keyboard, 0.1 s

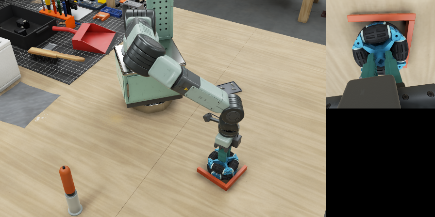R 217 1004 880, 0 100 0, -54 0 -84, 19. Camera 1082, 0 66 75, 100 0 0

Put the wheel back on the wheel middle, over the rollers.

> a1 f2 x9
